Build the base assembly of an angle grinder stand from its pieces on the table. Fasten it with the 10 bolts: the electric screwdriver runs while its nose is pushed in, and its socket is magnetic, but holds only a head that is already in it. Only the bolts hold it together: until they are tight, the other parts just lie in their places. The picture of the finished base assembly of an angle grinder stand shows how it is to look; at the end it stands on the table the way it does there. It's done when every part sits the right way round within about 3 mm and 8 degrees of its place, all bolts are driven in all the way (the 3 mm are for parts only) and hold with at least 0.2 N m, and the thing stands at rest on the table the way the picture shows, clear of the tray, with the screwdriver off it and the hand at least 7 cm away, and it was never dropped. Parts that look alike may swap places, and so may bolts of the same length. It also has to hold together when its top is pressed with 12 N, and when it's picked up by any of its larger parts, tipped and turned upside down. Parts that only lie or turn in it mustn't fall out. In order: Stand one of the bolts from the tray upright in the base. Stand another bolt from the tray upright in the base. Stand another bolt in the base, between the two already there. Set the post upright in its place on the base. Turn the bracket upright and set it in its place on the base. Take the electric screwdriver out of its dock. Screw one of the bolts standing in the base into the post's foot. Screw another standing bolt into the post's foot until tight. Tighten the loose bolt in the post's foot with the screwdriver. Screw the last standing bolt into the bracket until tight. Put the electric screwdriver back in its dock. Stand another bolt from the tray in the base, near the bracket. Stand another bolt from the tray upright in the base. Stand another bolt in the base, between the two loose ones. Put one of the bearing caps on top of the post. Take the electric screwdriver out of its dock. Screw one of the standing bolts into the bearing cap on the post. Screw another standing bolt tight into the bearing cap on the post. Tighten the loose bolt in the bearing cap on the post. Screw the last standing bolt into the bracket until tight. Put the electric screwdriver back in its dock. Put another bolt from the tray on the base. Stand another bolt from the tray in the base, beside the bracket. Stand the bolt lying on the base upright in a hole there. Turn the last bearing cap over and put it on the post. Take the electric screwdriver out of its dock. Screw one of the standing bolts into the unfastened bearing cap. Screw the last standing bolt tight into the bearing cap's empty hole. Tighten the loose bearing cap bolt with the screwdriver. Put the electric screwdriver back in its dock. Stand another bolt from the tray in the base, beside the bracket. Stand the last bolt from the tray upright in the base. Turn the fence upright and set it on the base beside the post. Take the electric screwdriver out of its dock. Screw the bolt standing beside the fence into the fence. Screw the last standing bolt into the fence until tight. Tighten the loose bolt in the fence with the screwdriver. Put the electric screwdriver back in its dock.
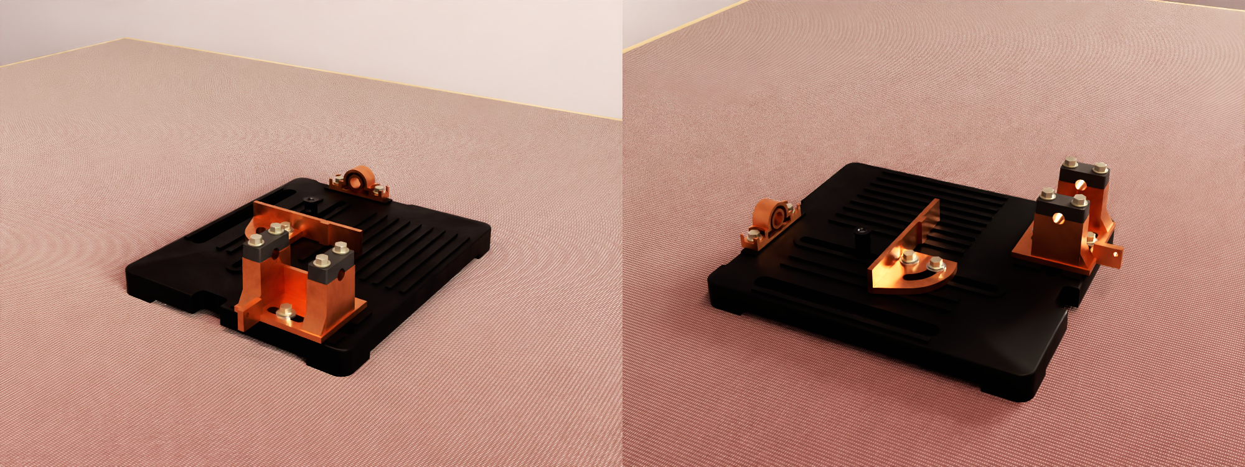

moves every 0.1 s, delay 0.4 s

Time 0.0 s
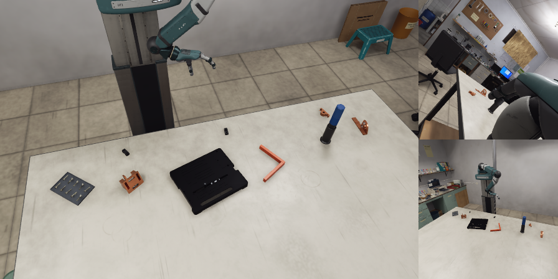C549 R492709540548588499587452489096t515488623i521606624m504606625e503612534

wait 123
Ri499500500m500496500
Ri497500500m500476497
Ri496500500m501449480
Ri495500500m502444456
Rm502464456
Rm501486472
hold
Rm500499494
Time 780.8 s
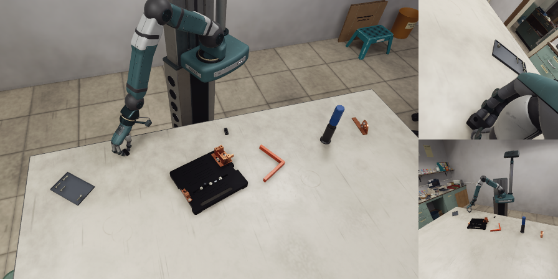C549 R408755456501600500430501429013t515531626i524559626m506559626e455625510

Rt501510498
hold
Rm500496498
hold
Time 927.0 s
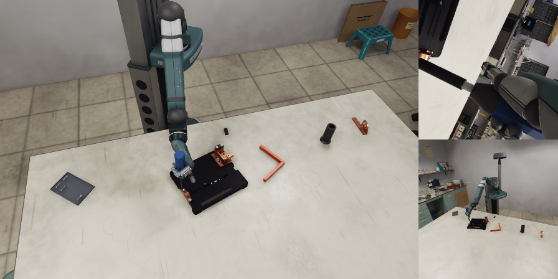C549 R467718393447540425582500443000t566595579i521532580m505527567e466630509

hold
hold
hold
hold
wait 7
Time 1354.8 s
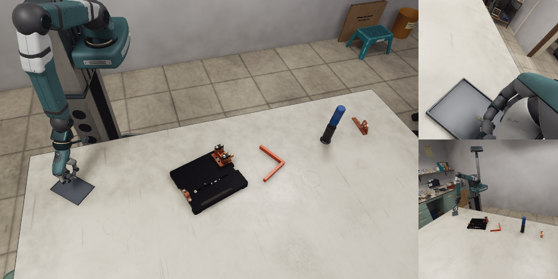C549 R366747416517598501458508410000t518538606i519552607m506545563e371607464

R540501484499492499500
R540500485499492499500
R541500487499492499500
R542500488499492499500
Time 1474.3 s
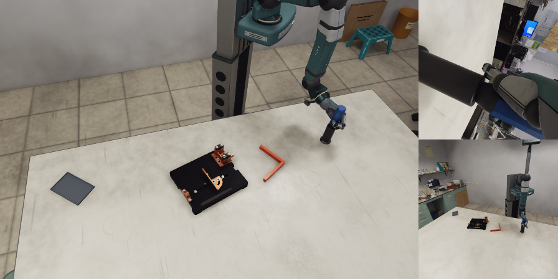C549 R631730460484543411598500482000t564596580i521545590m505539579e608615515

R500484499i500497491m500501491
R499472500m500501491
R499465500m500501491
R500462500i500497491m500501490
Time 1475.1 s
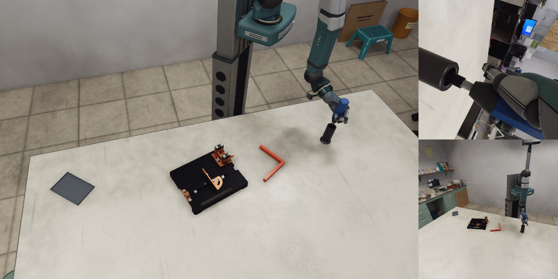C549 R630716460484543411598500482000t564596579i521542588m505536577e604602520

R500481500i500498490
Rm500502490
R500497500
R500499500i500498490
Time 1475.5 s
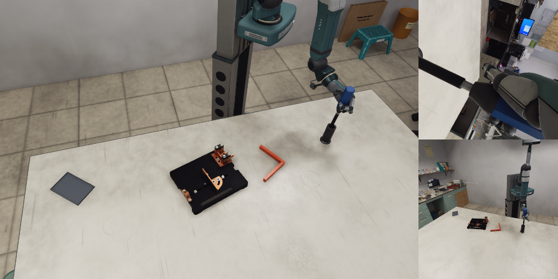C549 R630703460484543411598500482000t564596579i521541587m505534575e600590527

R500499500501500500500m500502490
R500499501
hold
Rm500502490
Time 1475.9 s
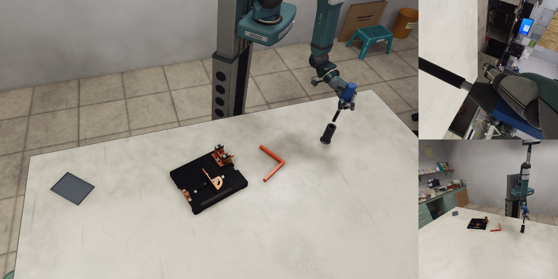C549 R630701460484543411598500482000t564596579i521540587m505534575e600588529

Ri501498490
hold
Rm500502490
hold
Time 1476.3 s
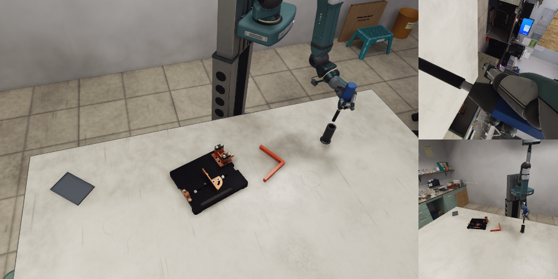C549 R630701460484544412598500482000t564596579i521540587m506534575e599588529

hold
Ri500498490m499502489
hold
hold
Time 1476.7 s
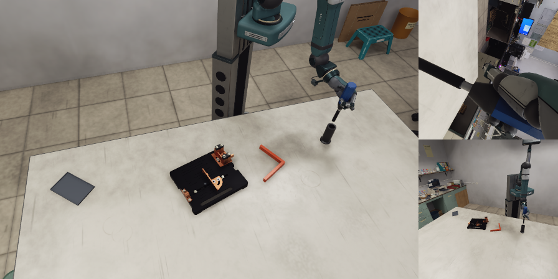C549 R630701460484544412598500482000t564596579i521539587m506533574e600588529

Ri500498489
hold
hold
hold
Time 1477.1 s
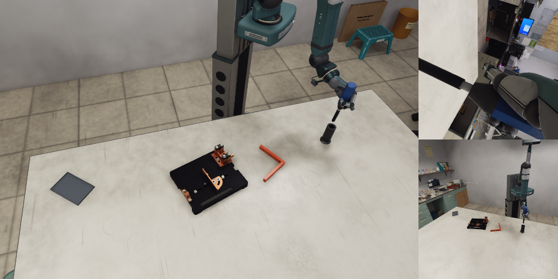C549 R630701460484544412598500482000t564596579i521538586m505532573e600588529

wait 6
R499499496501501500500
R497500490501502500500
R492500480500503499500
R488500471500505500500
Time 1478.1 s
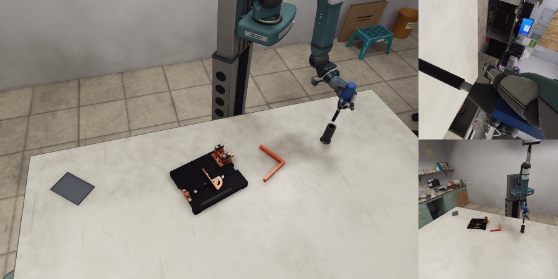C549 R630701460483544412598500482000t564596579i521538586m505532573e600588529

R484500464500506500500
R482500462500506500500m500503489
R480500462500506500500
R479500463500507500500
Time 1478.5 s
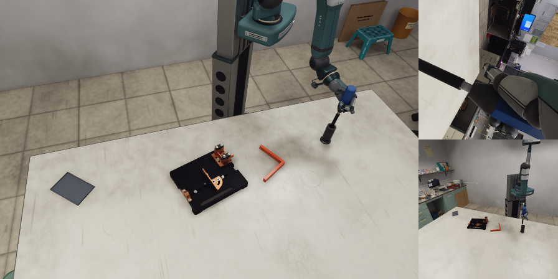C549 R627701452480543412597500477000t564596579i521538586m505532573e598590526

R477500464500507499500
R477500465500506499500
R475500465500506500500
R473500465500506500500
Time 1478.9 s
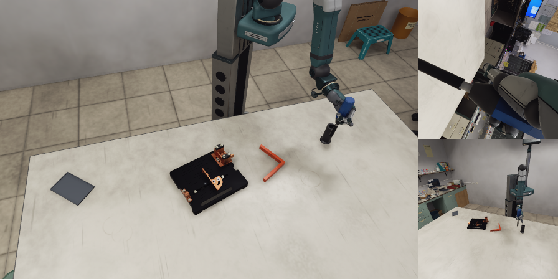C549 R619701436472543414595500469000t564596579i521538586m505532573e593594521

R471499465500506500500
R469499465500507500500
R468500466500507500500
R468501467500506500500
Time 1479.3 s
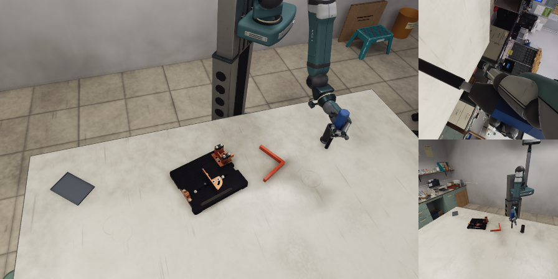C549 R607702420463542417591499459000t564596579i521538586m505532573e588599516

R467500468500506500500
R466499468500506500500
R464499468499506500500
R462499469499507500500
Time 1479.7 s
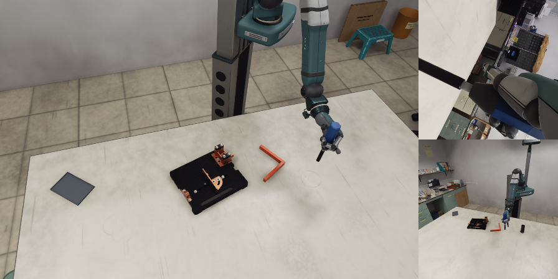C549 R595702407456541420588500452000t564596579i521538586m505532573e582604511

R460501470500507499500
R459501471500507500500
R459501472500506500500
R461500473500506500500
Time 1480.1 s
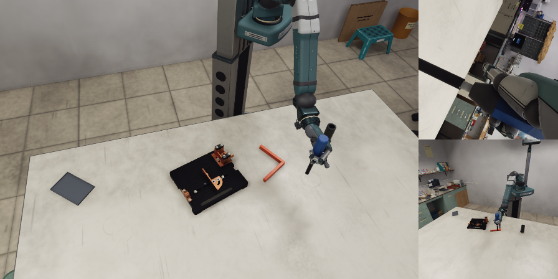C549 R578703393448540424582499443000t564596579i521538586m505532573e576611506

R469499479500505500500
R478499486
R489499494500502500500
hold
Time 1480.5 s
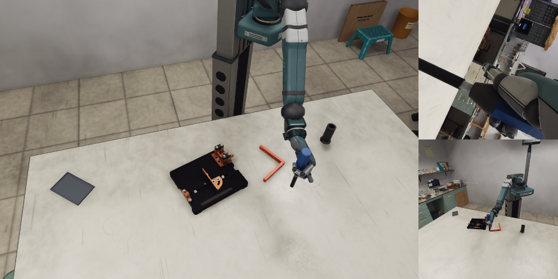C549 R562704382442540429578499437000t564596579i521538586m505532573e569620503

R500498500
R501498500
R501499500500500499500
R501499501
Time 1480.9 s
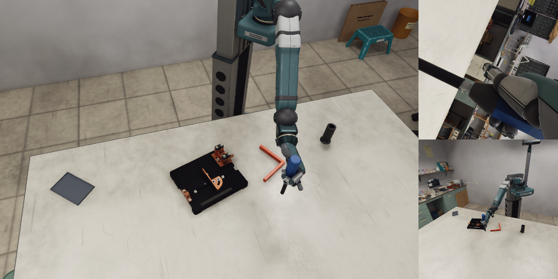C549 R556704379440540430576499435000t564596579i521538586m505532573e566624502

hold
B499500500
B492500500
B480500500
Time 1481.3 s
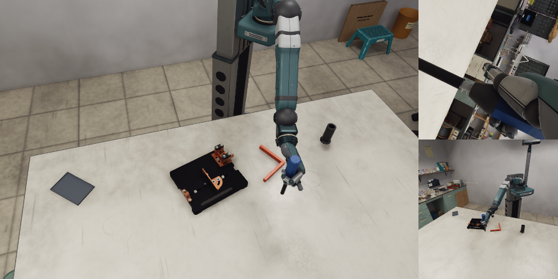C549 R556704379440540430576499435000t564596579i521538586m505532573e566624502

B466500500
B454500500
B444500500
B438500500
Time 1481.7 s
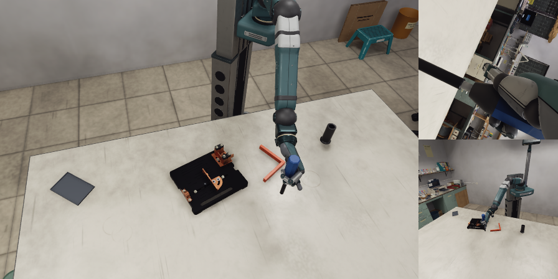C549 R554704380440540430576499435000t564596579i521538586m505532573e563624504

B435500500
B434500500
B437500500
B444500500
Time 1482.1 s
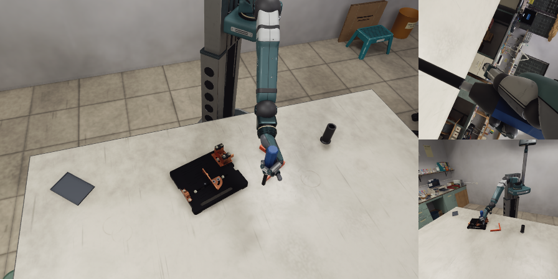C549 R535704392440540430576499435000t564596579i521538586m505532573e545624515

B454500500
B465500500
B478500500
hold
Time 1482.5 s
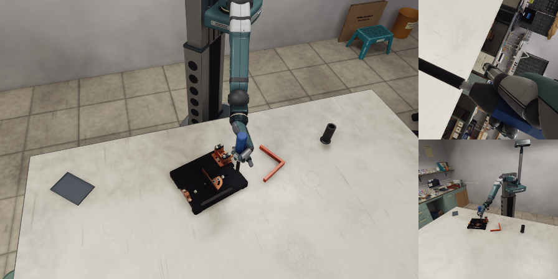C549 R513703405440540430576499435000t564596579i521538586m505532573e523624528

hold
hold
hold
hold
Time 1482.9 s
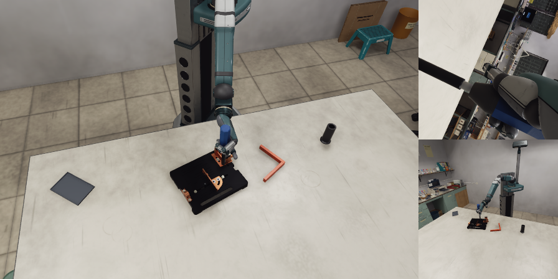C549 R504703411440540430576499435000t564596579i521538586m505532573e514624534

hold
hold
hold
hold
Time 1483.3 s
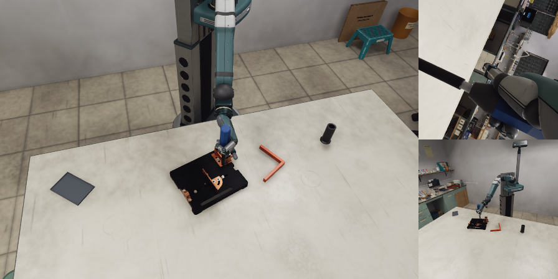C549 R504703410440540430576499435000t564596579i521538586m505532573e515624534

hold
hold
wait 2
R501500501
R501502500
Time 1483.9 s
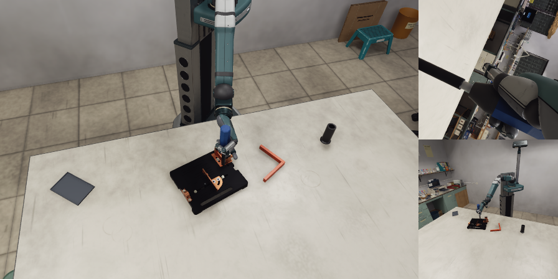C549 R505703410440540430576499435000t564596579i521538586m505532573e515624534

R502507500
R503514500
R503520500
R501524500
R500525500
R500525501
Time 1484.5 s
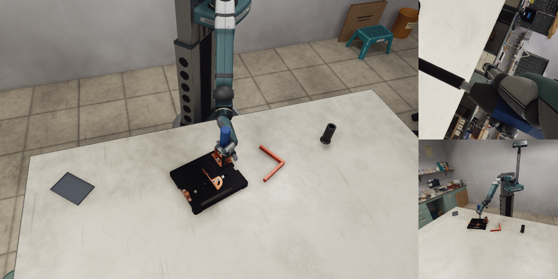C549 R505707410440540430576499435000t564596579i521538586m505532573e515627533

R501522501
R501515502
R501508502
hold
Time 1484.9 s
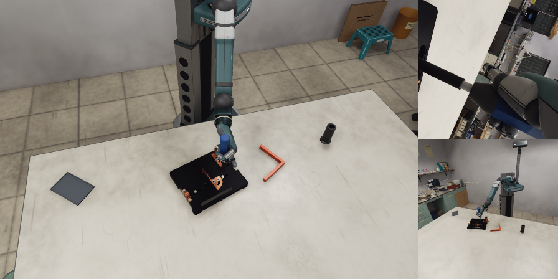C549 R505719410440540430576499435000t564596579i521537586m505532573e515636532

hold
R502499500
hold
hold
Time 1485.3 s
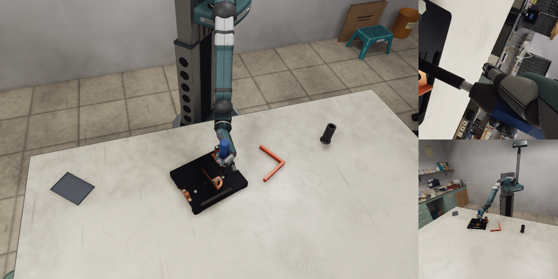C549 R505722410440540430576499435000t564596579i521537586m505532573e515640531

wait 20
R500500500
R501502500
R501504500
R501505500
R501504500
R501503500
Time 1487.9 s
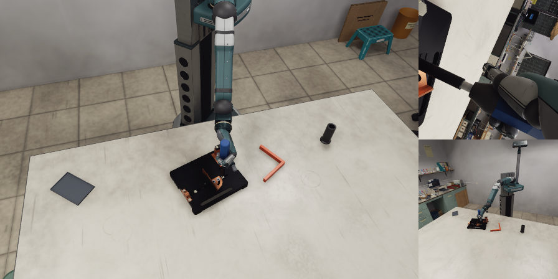C549 R505722410440540430576499435000t564596579i521537586m505532573e515640531

R501502500
R501503500
R500503500
R500503500
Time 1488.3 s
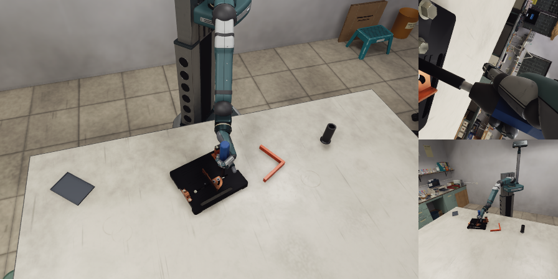C549 R505725410440540430576499435000t564596579i521537586m505532573e515643531

hold
R500503500
hold
R500501501i501499489
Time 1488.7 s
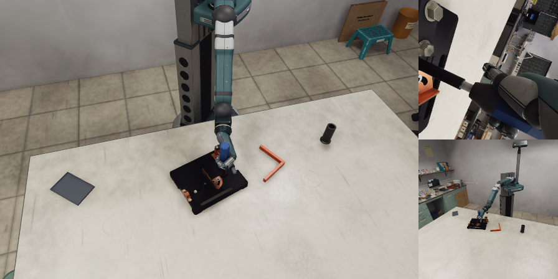C549 R505725410441540430576499435000t564596579i521537586m505532573e515644531

R500500501
hold
hold
Ri500499489
hold
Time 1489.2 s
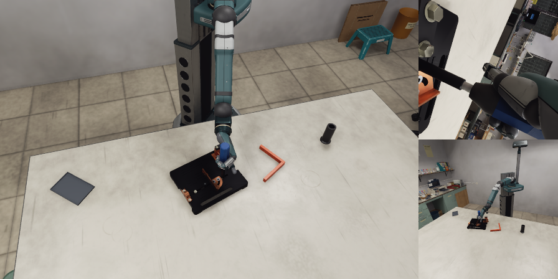C549 R505725410441540430576499435000t564596579i521537586m505532573e515644531

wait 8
R499498500
R499494500
R500487500
R500480500
R500478501
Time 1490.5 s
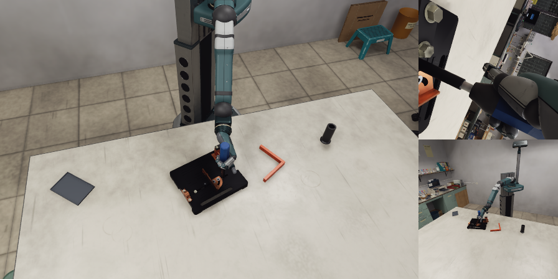C549 R505725410441540430576499435000t564596579i521537585m505532572e515643531

R500479500
R500485500
hold
hold
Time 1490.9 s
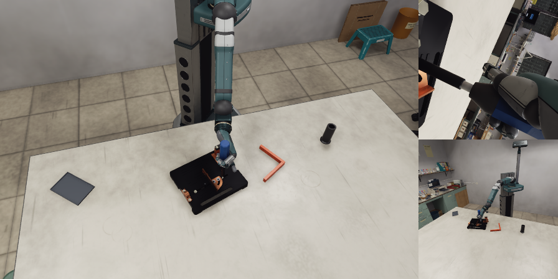C549 R505720410440540430576499435000t564596579i521537585m505532573e515638531

hold
hold
hold
hold
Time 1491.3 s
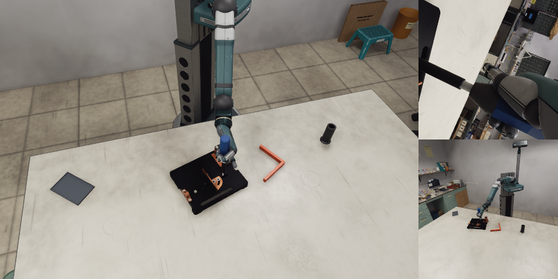C549 R505716410440540430576499435000t564596579i521537585m505532573e515635532

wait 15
R500497499
R498495498
R494496496500501500500
R490498493
R490502494500501500500
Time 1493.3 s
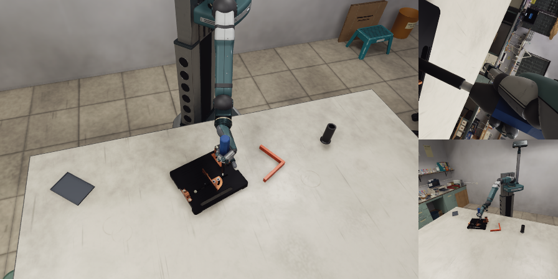C549 R505716410440540430576499435000t564596579i521537585m505532573e515635532

R493503496
R497503499
R500501500500500499500
hold
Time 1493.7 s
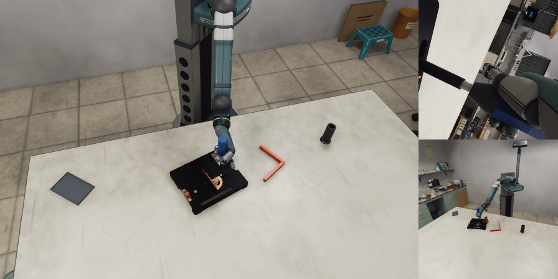C549 R502715408439539431575499434000t564596579i521537585m505532573e513637531

R501499500
hold
hold
hold
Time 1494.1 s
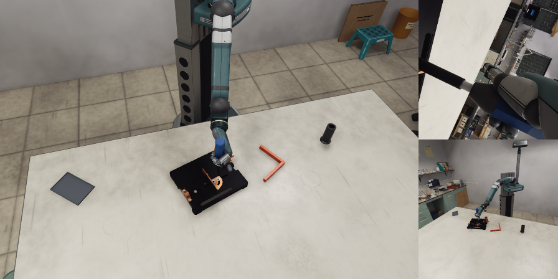C549 R500716407439539431574498433000t564596579i521537585m505532573e513639531

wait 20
R500500501
R501501500
R501502500
R501502500
R500502501
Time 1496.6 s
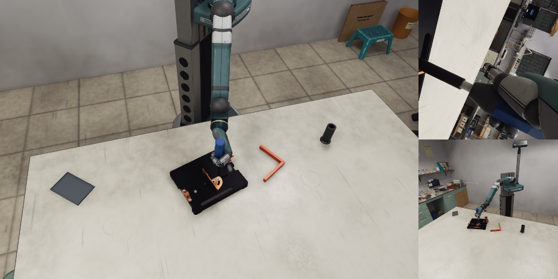C549 R500716407439539431574498433000t564596579i521537585m505532572e513639531

R500502501
R501502501
hold
R501500500
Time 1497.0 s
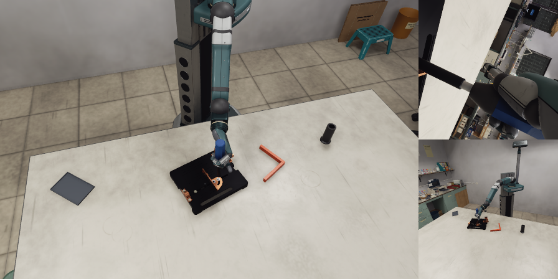C549 R500718407439539431574498433000t564596579i521537585m505532572e513640531

hold
hold
R501499501
hold
